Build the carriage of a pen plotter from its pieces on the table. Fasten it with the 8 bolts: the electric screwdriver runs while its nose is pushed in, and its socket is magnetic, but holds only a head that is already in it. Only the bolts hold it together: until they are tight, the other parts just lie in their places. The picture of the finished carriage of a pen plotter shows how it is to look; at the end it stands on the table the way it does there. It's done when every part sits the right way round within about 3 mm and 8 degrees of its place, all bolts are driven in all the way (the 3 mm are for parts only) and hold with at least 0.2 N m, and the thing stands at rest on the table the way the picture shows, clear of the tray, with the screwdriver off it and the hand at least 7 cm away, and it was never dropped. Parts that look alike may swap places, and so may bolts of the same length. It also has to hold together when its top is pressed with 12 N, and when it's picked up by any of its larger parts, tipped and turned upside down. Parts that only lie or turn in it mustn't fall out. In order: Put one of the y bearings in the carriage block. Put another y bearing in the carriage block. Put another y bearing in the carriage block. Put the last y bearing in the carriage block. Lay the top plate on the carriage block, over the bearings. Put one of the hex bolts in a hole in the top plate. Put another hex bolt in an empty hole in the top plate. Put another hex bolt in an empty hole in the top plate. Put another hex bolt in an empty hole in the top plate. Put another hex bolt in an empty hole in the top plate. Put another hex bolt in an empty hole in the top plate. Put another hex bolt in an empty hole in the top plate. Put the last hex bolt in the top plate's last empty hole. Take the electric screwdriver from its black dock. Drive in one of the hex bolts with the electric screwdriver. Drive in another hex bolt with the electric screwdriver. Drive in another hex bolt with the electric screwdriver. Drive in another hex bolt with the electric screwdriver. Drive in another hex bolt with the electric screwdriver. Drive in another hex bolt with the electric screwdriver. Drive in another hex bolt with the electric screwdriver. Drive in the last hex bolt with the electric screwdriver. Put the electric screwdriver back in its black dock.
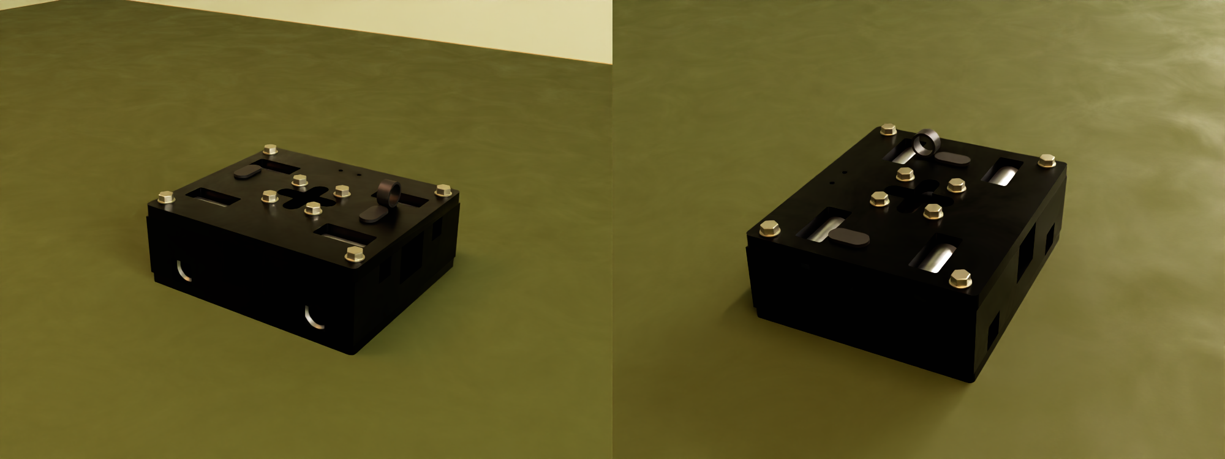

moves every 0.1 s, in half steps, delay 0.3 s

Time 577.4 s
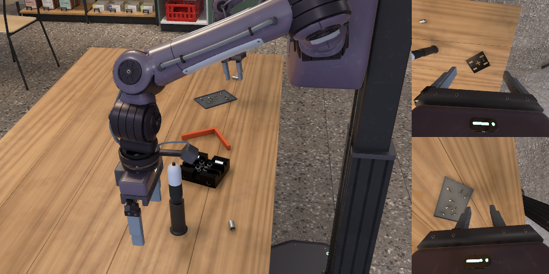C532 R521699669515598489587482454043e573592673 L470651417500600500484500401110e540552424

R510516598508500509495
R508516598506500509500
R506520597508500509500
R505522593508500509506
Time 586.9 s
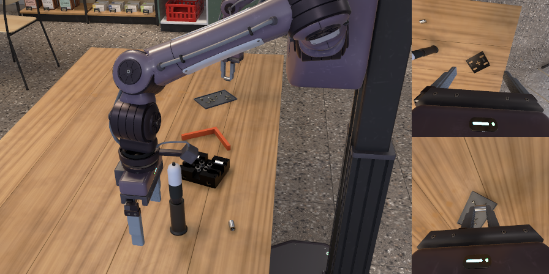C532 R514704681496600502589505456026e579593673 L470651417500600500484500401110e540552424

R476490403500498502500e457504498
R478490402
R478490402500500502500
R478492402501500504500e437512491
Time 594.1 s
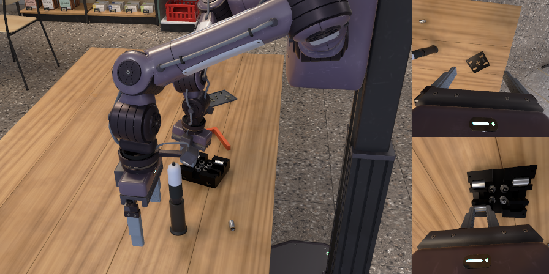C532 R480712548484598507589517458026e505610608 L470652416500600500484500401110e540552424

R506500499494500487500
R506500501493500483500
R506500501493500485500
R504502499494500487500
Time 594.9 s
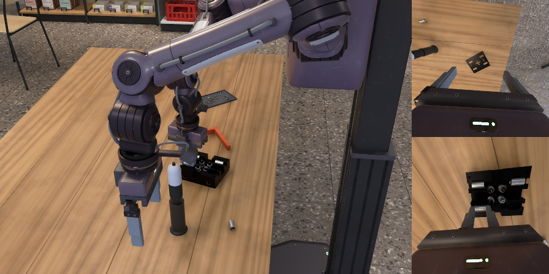C532 R480712548497600502590503458026e506611610 L470652417500600500484500401110e540552424

R503502504
R505502503
R504504501
R503504504
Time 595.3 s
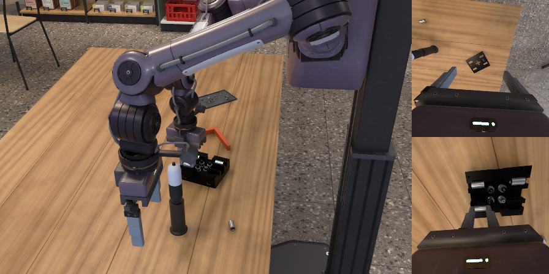C532 R480713548500600500591500458026e506612609 L470652416500600500484500401110e540552424

hold
hold
hold
hold
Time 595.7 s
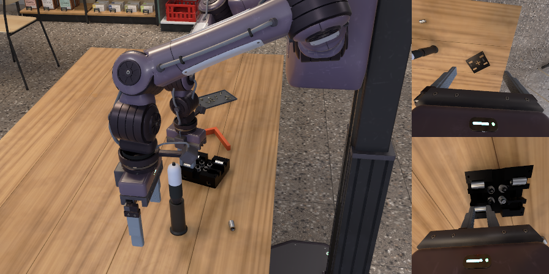C532 R480714548500600500591500458026e506612609 L470652416500600500484500401110e540552424

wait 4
R502500502500500500515
R502500502500500500508
hold
hold
hold
R502500502
hold
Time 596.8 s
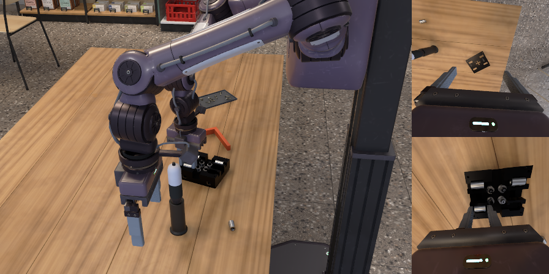C532 R480714548500600500591500458039e506612610 L470652416500600500484500401110e540552424

hold
hold
hold
hold
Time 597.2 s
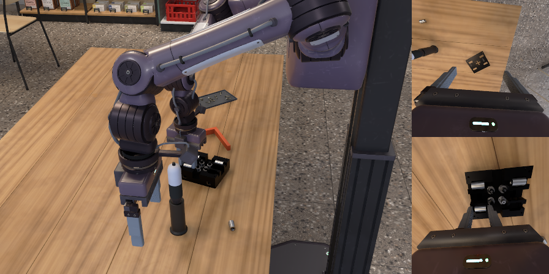C532 R480714548500600500591500458034e506612610 L470652416500600500484500401110e540552424

hold
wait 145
R502498502 L505494507
R502492502500500500505 L510490512500498500496
R503478506 L520490529500496500500
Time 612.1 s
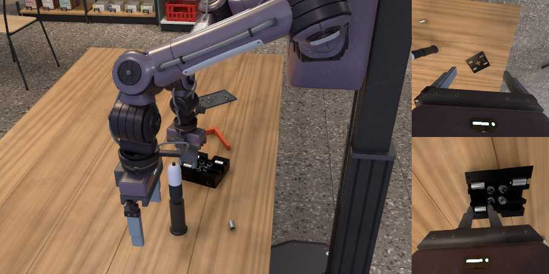C532 R480714548500600500591500458034e506612610 L470652416500600500484500401110e540552424

R505464515 L531496549500494500487
R511454535 L541508568500492500500
R518452556e505466558 L547524579500492500488
R521456578 L550536580500492500500e512514490
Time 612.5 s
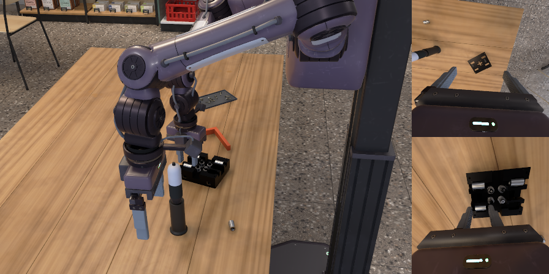C532 R480711549500600500591500458039e506611610 L472651421500600500486500401102e542552423

R519462592 L550542574500492500487
R520468598 L548548572500494500500
R525476599500500498503 L546554573500494500489
R525480599 L546556571500494500500
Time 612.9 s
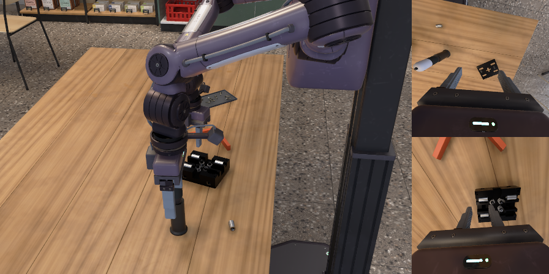C532 R484701563499600500591501457039e508604624 L482657437500600500492500400078e548554421

R523486600 L544554571500494500490
R523490600 L541556570500494500500
R523490600500500500503e563478564 L541560570500494500494
R520492586500500500495 L538556562500494502500
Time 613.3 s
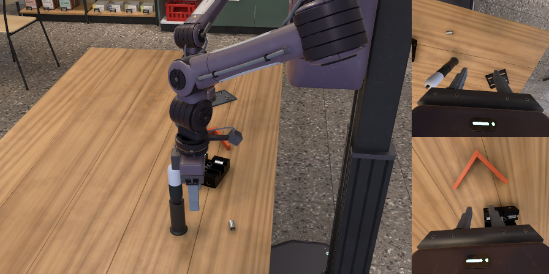C532 R488696582500600500591500457039e518599643 L491668451500600500496500400061e546560418

R516494564 L533546547500496502500
R513494550 L529542537500496500500
R510496541502500500505 L532548539500496500500e520648509
R508496531 L538558550500496500500e500602520
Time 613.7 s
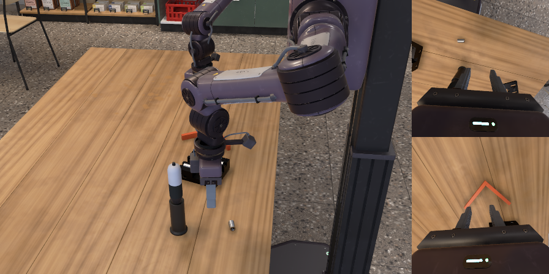C532 R492694604500600499591500458042e532595658 L500682468500600500502500400045e541579414

R504498522 L537566558500494500503e486580525
L535568559500494500500e482568526
R503500504 L531564549500496500500
L525558536500496500500e498550523
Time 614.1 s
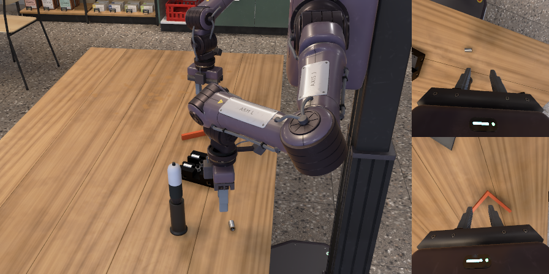C532 R494693612500600500591500458037e538594662 L507694478500600500505500400045e544607415

L519548525500496500503
L508532513500496502495
L505516505
L502506502
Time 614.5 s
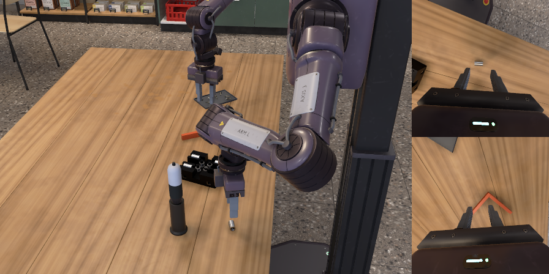C532 R494694613500600500591500458037e539594663 L513708488501600500509500400048e542621421

hold
hold
hold
hold
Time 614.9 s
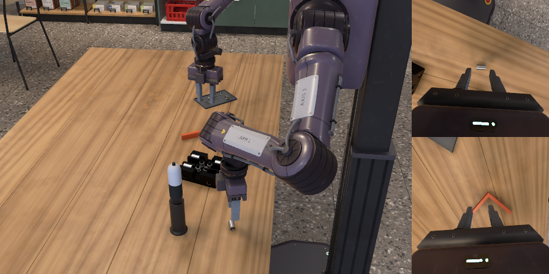C532 R494694613500600500591500458037e539594663 L513711489500600500510500401043e542624422

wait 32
L502502500500500500503
L500512498
L497526496500500500494
L497536496500498500500
L499540496500498500490
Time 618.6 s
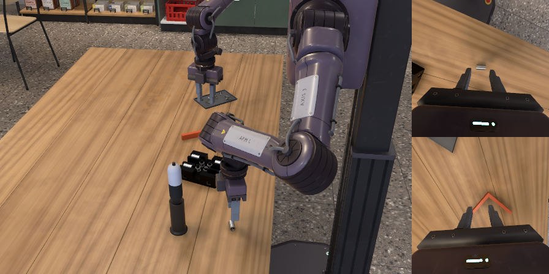C532 R494694613500600500591500458037e539594663 L513712489500600500510500401043e542624422

L502530498
R502498500 L502514500
L500504500
hold
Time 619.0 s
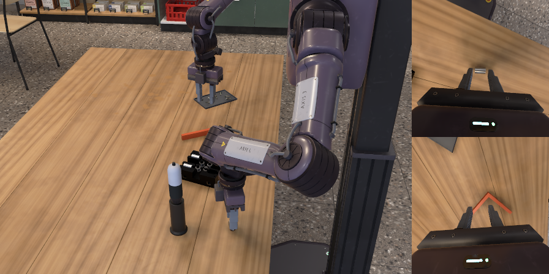C532 R494694613500600500591500458037e539594663 L512719488500600500511500401035e544626423

hold
L502498500500500500465
hold
hold
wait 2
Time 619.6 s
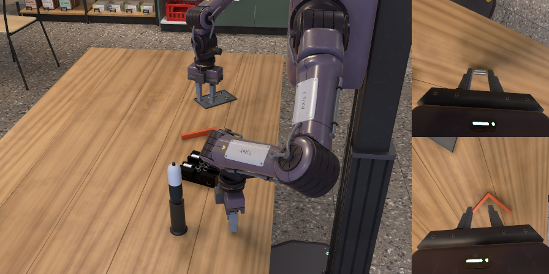C532 R494694613500600500591500458037e539594663 L512721488500600500511500401036e544627424

hold
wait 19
L500496502
L500490502500502500500
L500482502500506500500
